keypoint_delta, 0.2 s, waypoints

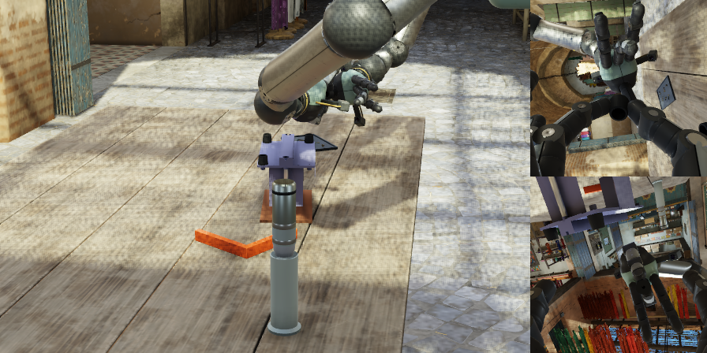R 133 385 1793, -45 14 -88, 87 -17 -47, 118, tips 0 -69 145, 23 103 129, 0 67 147, -23 102 130. L 121 350 1717, 45 11 88, -19 98 -3, 12, tips 0 16 144, 23 -77 145, 0 -14 147, -23 -77 145. Camera 568, 0 29 96, 100 1 0

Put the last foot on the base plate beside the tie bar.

R493495535527550503480520509t500509500i500500500m500490500r500499501 L494444485493529492501557492t500491496i500499500m500515494r500499500
